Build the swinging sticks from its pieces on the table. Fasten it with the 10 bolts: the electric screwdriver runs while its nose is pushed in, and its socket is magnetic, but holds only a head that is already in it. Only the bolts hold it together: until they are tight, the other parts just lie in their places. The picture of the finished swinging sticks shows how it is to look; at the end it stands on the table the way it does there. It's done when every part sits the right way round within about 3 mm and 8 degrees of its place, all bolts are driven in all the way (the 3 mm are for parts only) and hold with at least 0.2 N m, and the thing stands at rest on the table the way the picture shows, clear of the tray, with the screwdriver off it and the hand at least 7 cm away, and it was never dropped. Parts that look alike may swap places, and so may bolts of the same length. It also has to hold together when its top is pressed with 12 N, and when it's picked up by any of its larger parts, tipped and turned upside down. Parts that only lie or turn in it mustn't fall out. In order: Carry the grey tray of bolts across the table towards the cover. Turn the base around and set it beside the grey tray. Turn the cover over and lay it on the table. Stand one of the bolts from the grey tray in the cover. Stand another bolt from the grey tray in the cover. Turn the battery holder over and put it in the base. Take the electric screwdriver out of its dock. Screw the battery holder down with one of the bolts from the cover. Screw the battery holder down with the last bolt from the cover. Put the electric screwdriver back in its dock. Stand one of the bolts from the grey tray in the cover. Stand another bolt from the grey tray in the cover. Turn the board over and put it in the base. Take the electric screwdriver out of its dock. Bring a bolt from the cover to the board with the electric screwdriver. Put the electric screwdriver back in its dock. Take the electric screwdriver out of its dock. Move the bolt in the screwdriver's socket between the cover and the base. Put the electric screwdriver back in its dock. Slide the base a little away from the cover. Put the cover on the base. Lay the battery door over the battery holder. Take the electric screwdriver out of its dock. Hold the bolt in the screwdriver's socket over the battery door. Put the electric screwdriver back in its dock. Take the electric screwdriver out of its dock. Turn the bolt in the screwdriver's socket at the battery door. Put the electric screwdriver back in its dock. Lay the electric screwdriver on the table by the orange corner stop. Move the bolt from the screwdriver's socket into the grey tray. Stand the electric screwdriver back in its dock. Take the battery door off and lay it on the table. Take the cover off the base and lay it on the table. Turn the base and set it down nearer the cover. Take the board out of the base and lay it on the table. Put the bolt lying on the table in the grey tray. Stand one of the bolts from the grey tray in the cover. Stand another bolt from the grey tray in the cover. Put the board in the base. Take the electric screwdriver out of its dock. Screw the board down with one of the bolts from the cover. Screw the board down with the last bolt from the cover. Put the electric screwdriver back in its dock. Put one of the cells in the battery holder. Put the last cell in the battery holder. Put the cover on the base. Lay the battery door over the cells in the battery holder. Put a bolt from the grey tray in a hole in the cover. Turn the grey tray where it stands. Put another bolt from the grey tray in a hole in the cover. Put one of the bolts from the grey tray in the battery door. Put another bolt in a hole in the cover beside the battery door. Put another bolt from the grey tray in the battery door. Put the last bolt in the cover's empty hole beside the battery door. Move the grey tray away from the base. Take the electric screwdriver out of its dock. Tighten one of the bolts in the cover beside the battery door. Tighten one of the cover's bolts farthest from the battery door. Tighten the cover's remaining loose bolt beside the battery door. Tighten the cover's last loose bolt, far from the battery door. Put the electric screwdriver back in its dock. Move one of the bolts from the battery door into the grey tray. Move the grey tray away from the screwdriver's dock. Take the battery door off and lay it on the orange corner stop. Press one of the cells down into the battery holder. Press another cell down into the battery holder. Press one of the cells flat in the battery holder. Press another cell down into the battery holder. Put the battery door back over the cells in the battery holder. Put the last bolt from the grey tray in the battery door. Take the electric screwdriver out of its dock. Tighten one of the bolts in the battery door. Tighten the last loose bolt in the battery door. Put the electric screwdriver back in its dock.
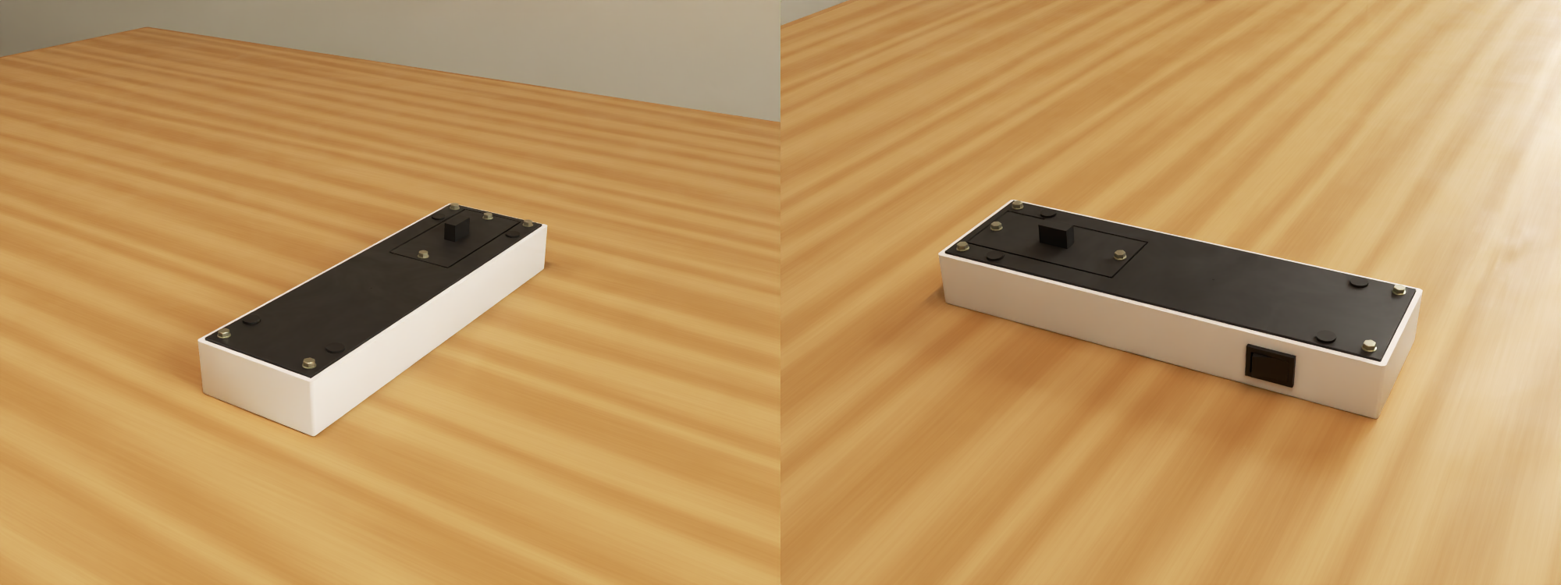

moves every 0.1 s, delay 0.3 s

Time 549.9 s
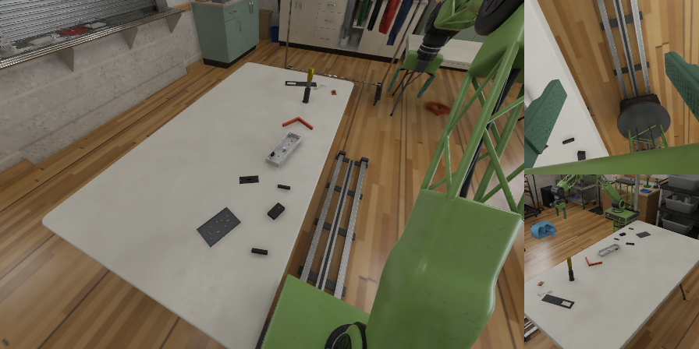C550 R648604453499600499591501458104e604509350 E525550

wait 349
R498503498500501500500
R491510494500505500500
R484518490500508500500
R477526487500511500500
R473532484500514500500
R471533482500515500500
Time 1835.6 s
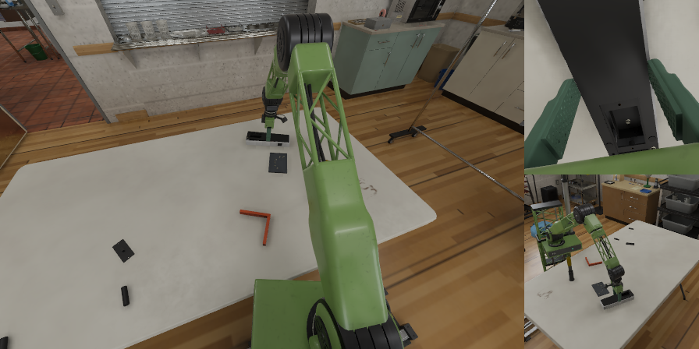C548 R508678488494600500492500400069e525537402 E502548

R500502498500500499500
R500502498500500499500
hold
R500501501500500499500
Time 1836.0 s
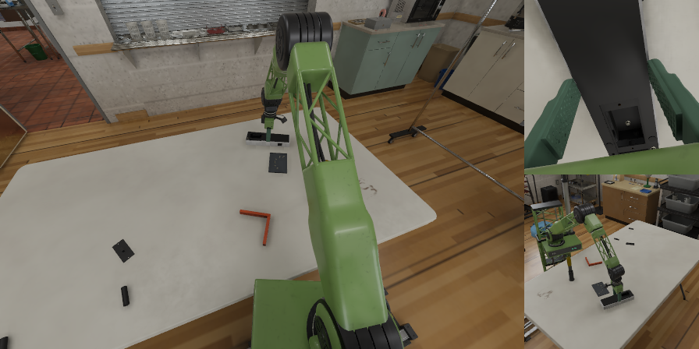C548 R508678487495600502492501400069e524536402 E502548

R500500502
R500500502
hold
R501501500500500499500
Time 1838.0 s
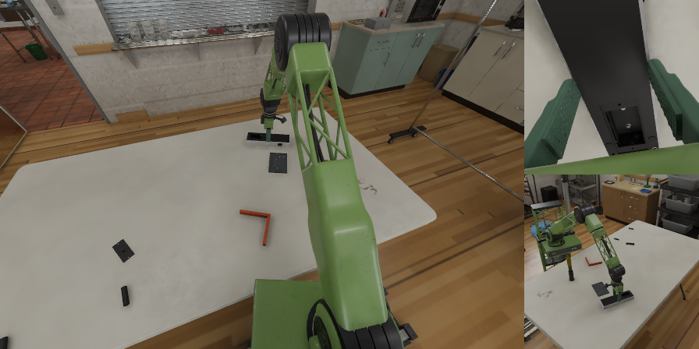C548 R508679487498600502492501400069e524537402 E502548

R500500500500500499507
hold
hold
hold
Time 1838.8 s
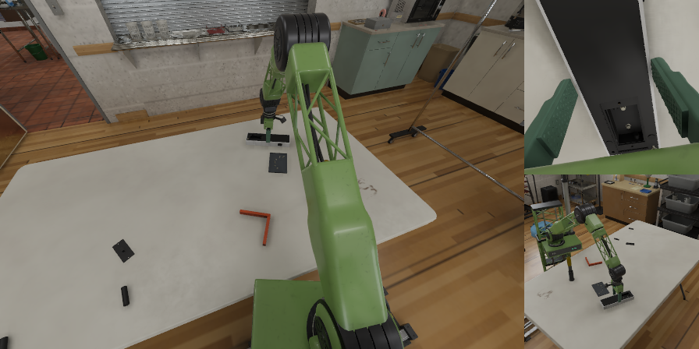C548 R508679487498600501492501400077e523537402 E502548

R498485479499483500500
R498493470499477500482
R500499467499474500500
R501501467499474500478
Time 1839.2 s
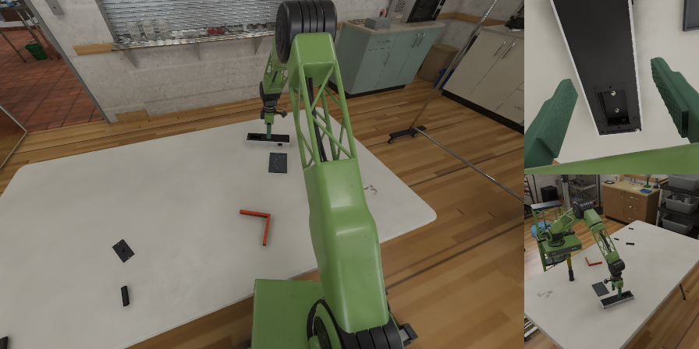C548 R508669484498600501503502400076e524530397 E502548

R502500468500474500500
R501500467500474500492
R501499467499474500500
R501499468499474500494
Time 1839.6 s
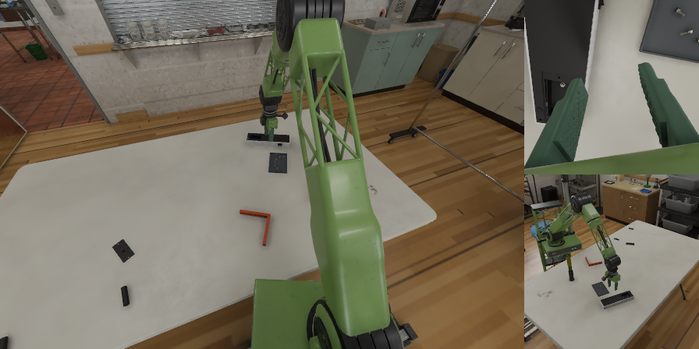C548 R508668469498600500542501409051e523522390 E502548

R500498468499474500500
R500498467499474500493
R500500468499474500500
R501499468499474500492
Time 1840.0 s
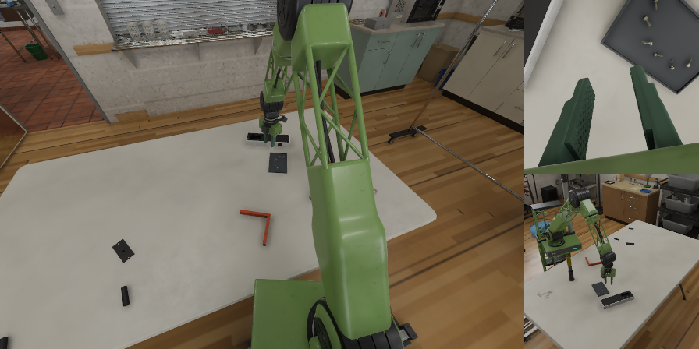C548 R508668454499600500574501433037e523514384 E502548

R500500469499475500500
R500500472500478500500
R500500478500483500500
R500500484499488500500
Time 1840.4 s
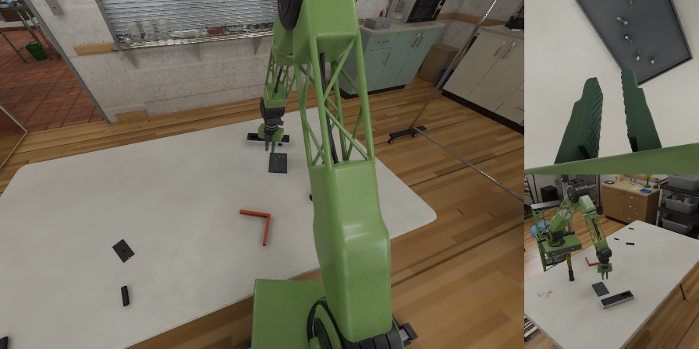C548 R509668440499600499595500468022e523508377 E502548

R500501491499493500500
hold
R500500499500499500500
hold
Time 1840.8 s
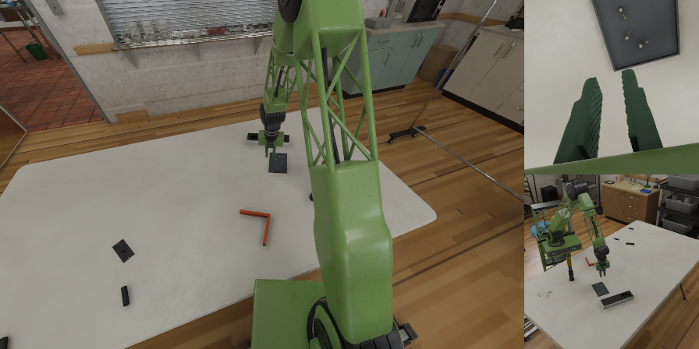C548 R509668431500600499600500492022e523505373 E502548

hold
hold
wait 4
B500500503
B500500511
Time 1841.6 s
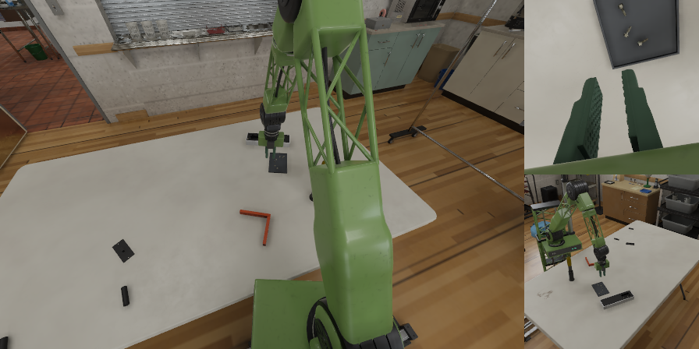C548 R509668430500600499600500493022e522504373 E502548

B500500521
B500500531
B500500540
B500500548
B500499555
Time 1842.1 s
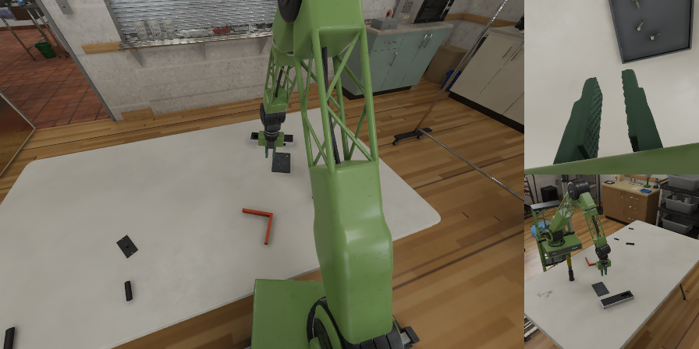C548 R508668430500600499600500493022e522504373 E502548

B500499562
B500500568
B500500572
B500500576
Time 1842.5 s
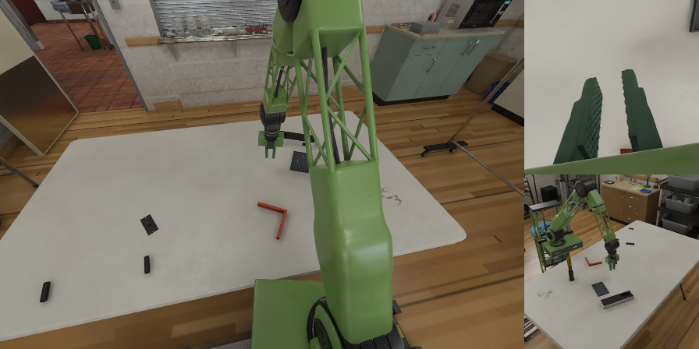C548 R508668430500600499600500493022e522504373 E502548

B500499578
B500499578
B500500578
B500500576
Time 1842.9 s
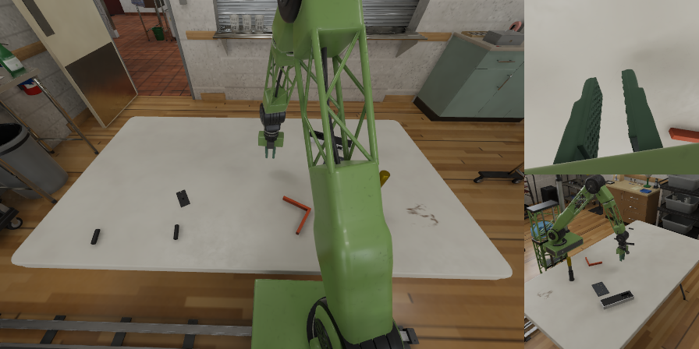C548 R508668430500600499600500493022e522504373 E502548

B500500574
B500499569
B500499564
B500500558
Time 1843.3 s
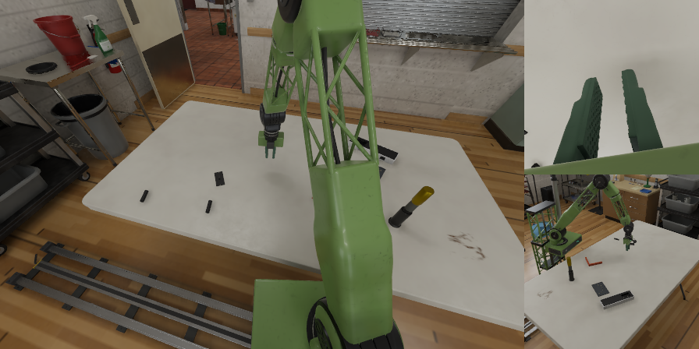C548 R509668430500600499600500493022e523504373 E502548

B500500551
B500500542
B500500533
B500500524
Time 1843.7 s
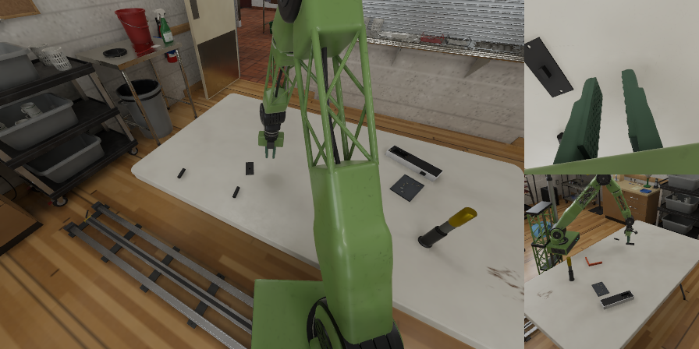C548 R509668430500600499600500493022e522504373 E502548

B500500515
hold
hold
hold
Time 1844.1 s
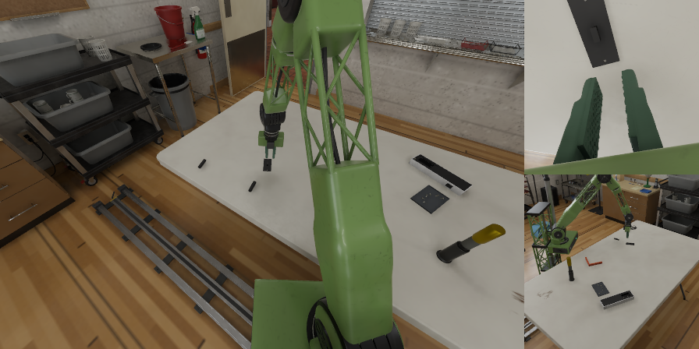C548 R509668430500600499600500493022e523504373 E502548

hold
hold
hold
hold
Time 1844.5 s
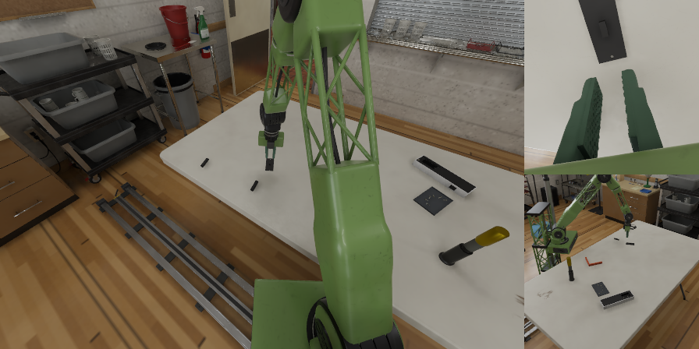C548 R509668430500600499600500493022e523504373 E502548

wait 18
R501508504
R502517510
R501525514
R500527515
R499525514500500500500
R499521510
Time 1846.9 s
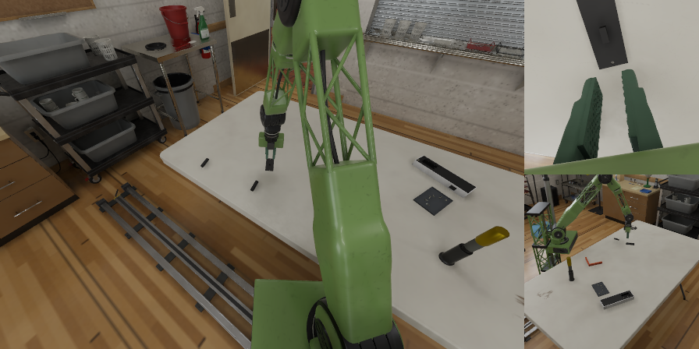C548 R509672432500600499600500493022e522507376 E502548

R500515506
R501512503
R500509501
R500508501
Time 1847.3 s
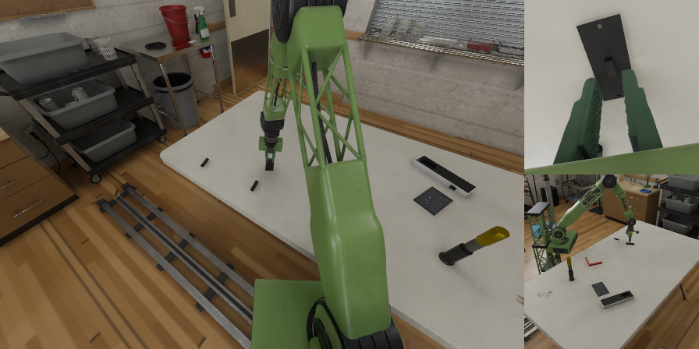C548 R509682438500600498600500493022e521516385 E502548

R500507500
R501506500
R500504500
hold
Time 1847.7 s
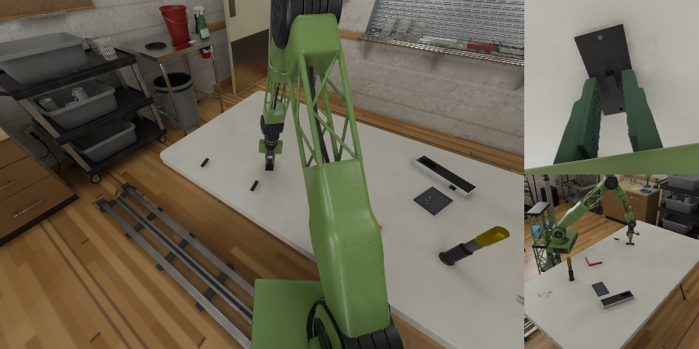C548 R509687439500600499600500493022e521520388 E502548

R500500500
R500500500500500500478
R500500500
hold
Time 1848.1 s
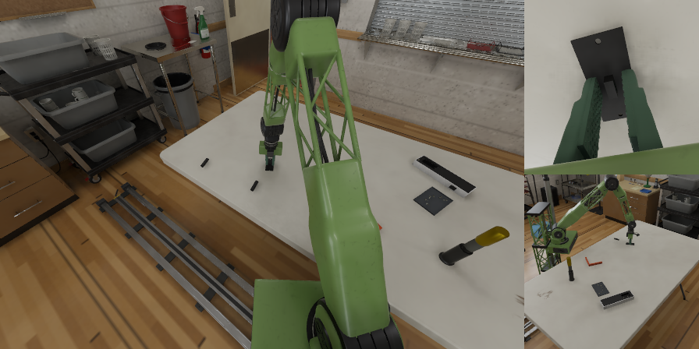C548 R509689439500600499600500493022e520521389 E502548

hold
hold
hold
hold
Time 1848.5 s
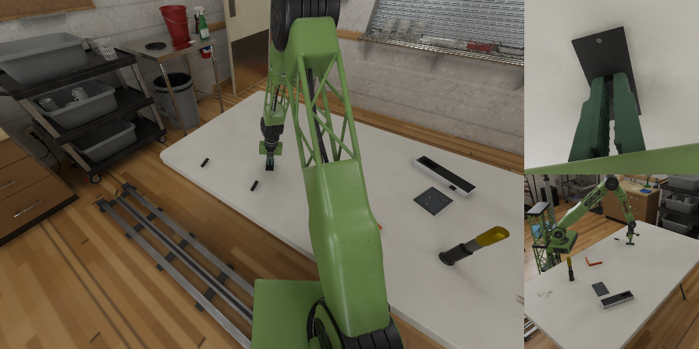C548 R509689439500600499600500493007e520521389 E502548

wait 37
R500493500
R501482500
R502474503500503500500
R502473509500508500500
R504480516499515500500
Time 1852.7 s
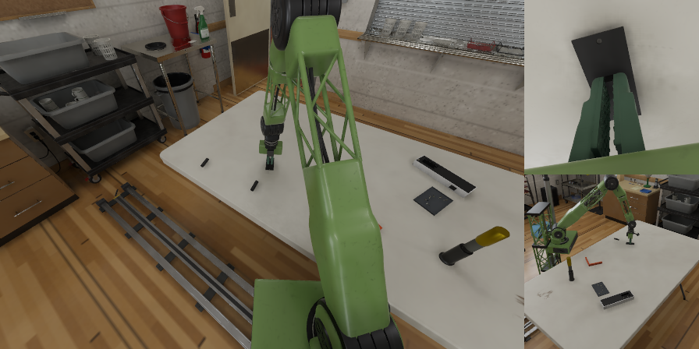C548 R509687439500600499600500493007e521520388 E502548

R507489522500522500500
R509496526500525500500
R509497526500526500500
R509496527500526500500
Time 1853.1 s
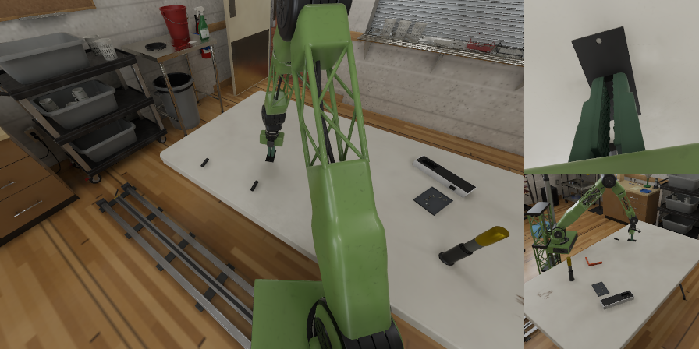C548 R511676444499600498597500476007e523514384 E502548

R508495528501526500500
R508496528501526499500
R508496527500526499500
R508496527500526500500
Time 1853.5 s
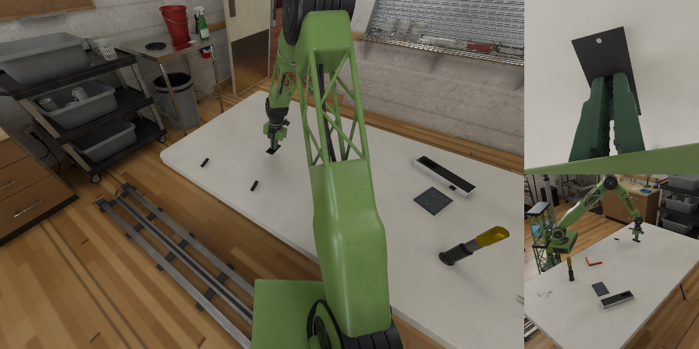C548 R515674456498600498580500440007e527518387 E502548

R508496526501526500500
R508497525501526500500
R509496526500526500500
R510495527500526500500
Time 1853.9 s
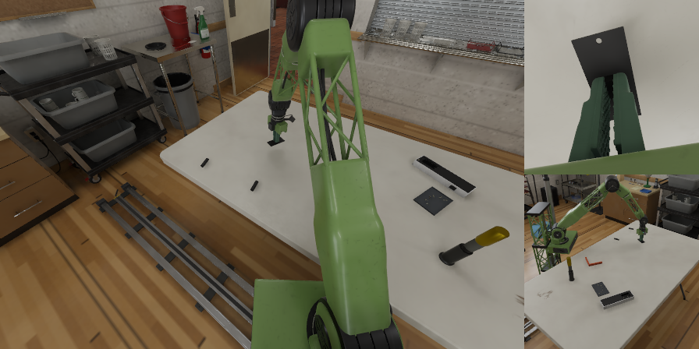C548 R518672469498600499549500413007e529522392 E502548

R510496527501526500500
R508497525501524500500
R506496523500522500500
R504496519500518500500
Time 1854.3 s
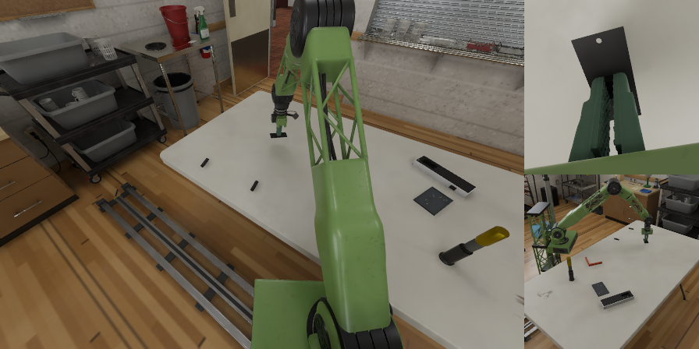C548 R522671480497600499510500401007e532527396 E502548

R504498513501512500500
R503499506501507500500
R501500502500504500500
hold
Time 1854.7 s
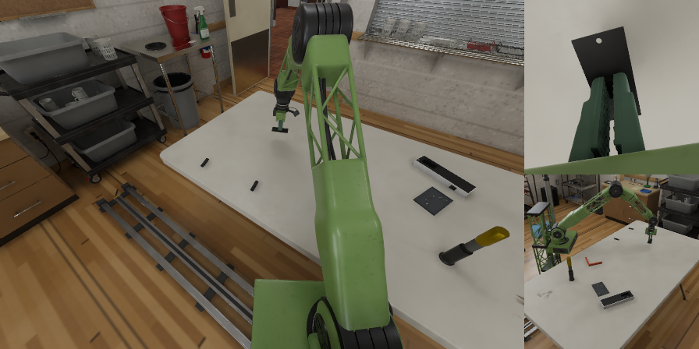C548 R525669490497600500480500402007e534532400 E502548

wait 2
R500500501
hold
R500500500
hold
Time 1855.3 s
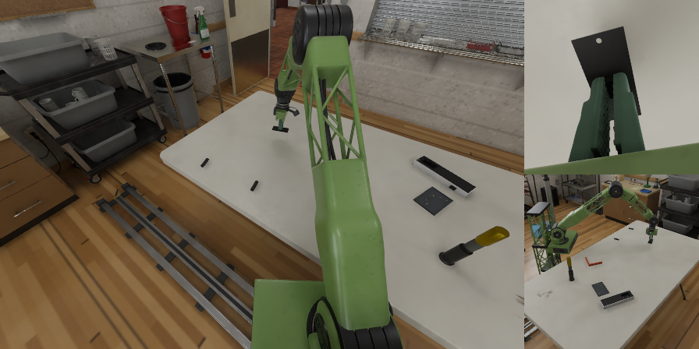C548 R525669491497600501475500403007e535532401 E502548

B500500497
B500500489
B500500478
B500500467
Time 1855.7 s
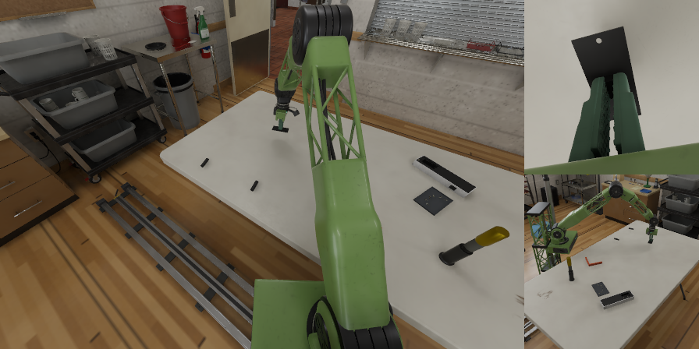C548 R525669491497600501475500403007e535533401 E502548

B500500457
B500500448
B500500439
B500500433
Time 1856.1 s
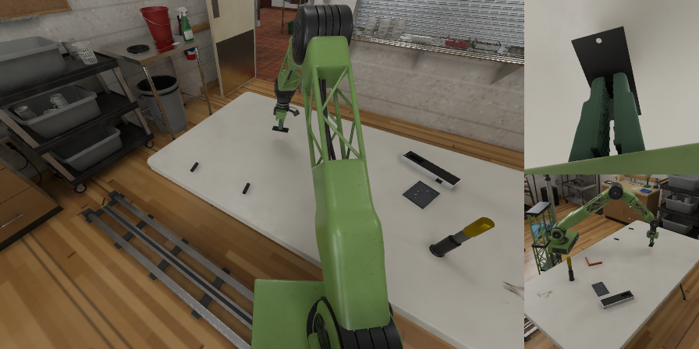C548 R526669491497600501475500403007e532533400 E502548

B500500428
B500500425
B500500424
B500500425
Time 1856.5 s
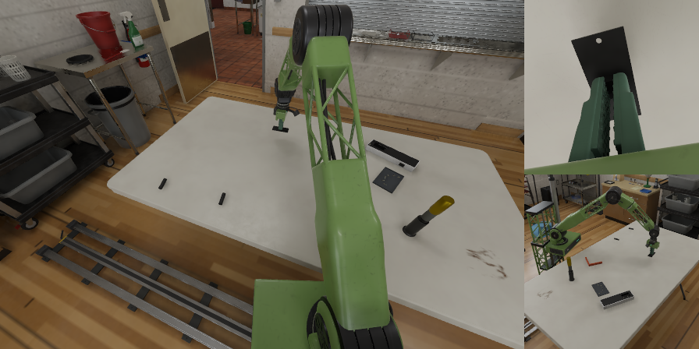C548 R526669491497600501475500403007e531533400 E502548

B500500427
B500500430
B500500436
B500500443
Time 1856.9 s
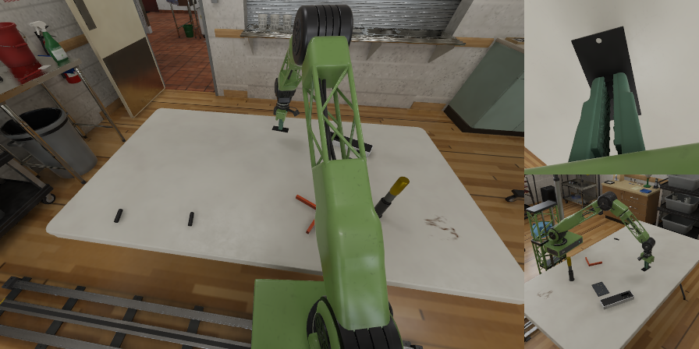C548 R525669491497600501475500403007e530533400 E502548

B500500452
B500500461
B500500472
B500500483
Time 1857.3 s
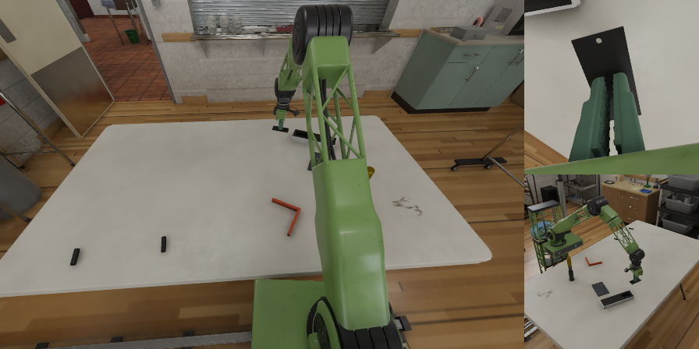C548 R525669491497600501475500403007e532533400 E502548

hold
hold
hold
hold
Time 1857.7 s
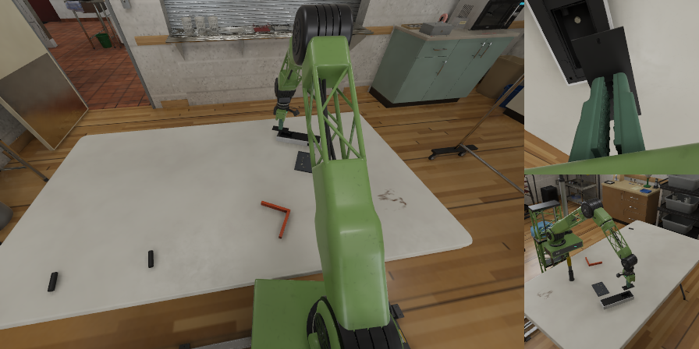C548 R525669491497600501475500403007e534533401 E502548

hold
hold
hold
hold
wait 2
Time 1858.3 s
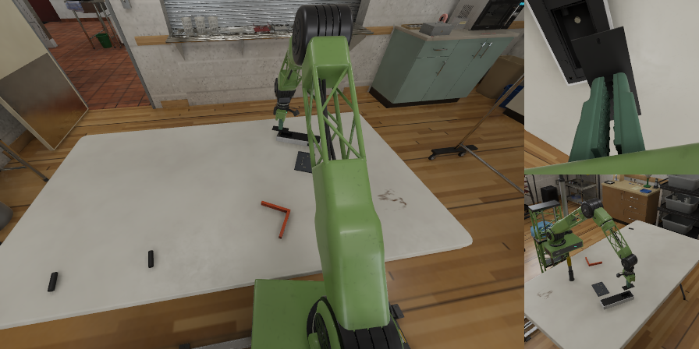C548 R525669491497600501475500403007e535533401 E502548

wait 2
R501504500
R503512501
R505518501
R505518500500501500500
R504513500
R502507500
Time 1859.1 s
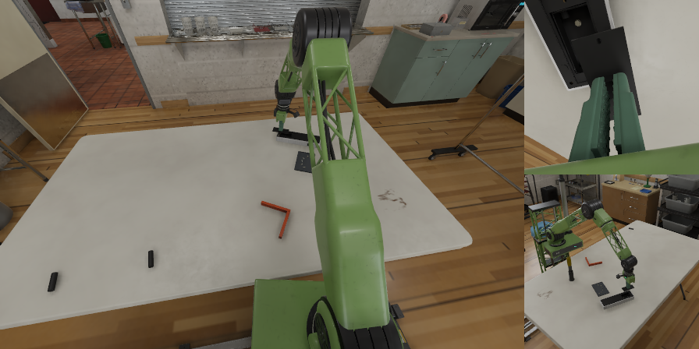C548 R526672491497600501475500403007e535534402 E502548

R501503500
hold
hold
hold
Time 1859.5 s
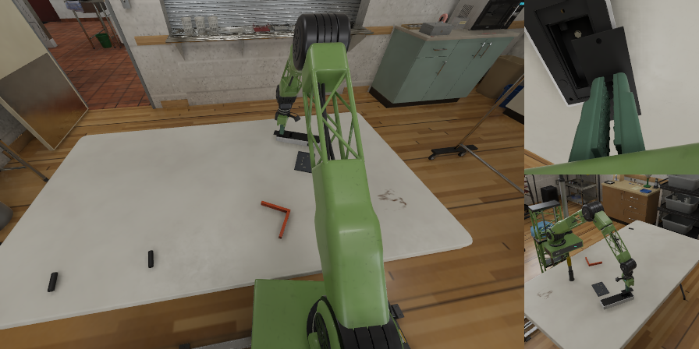C548 R528677491497600501474500403007e536537404 E502548

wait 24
R504500502498500501500
R510500504496500502500
R513502506496499503500
R513502506496499504500
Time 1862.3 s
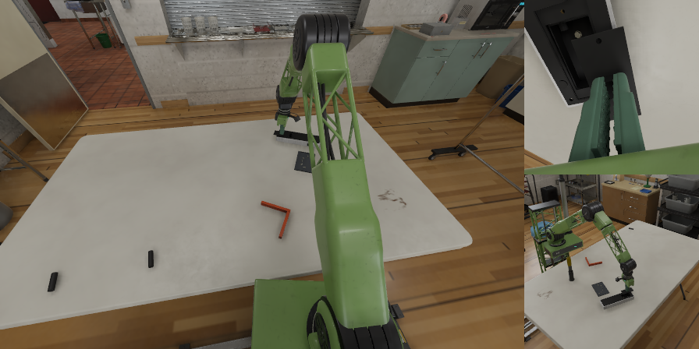C548 R528677491497600501474500403007e536537404 E502548

R510503505497500502500
R506504503498501501500
R502504501
R501504500500500500500
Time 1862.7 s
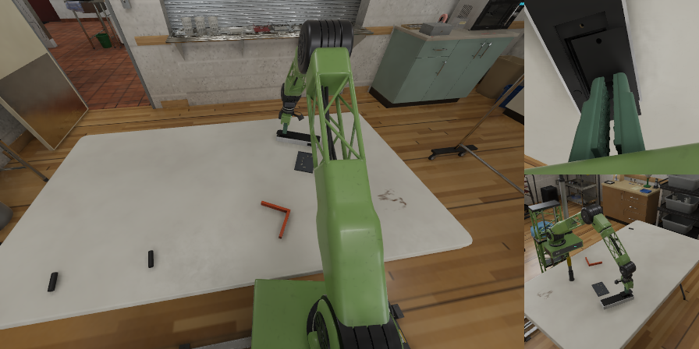C548 R533678494493600495475493403007e541541407 E502548

R500502500
hold
R502501500
R503500501
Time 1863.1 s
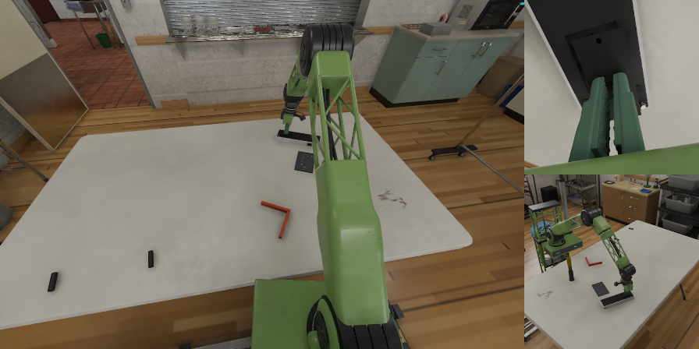C548 R534680494492599493474491404007e542543409 E502548

R503500502
R502500501
R502501501502500499500
R501501501504500499500
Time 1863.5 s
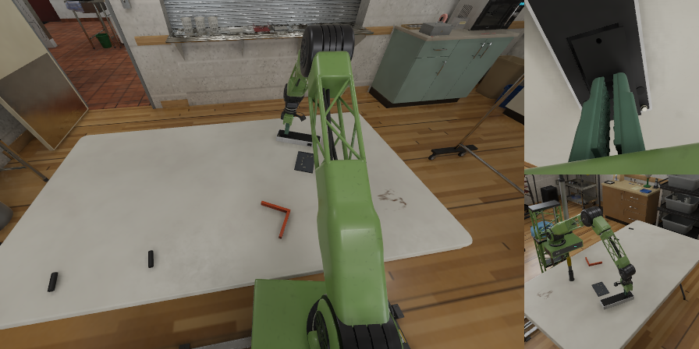C548 R535680495492599493474491404007e542544409 E502548

R500501501505500498500
R500501501505500498500
R500500500504500498500
R500500500502500498500
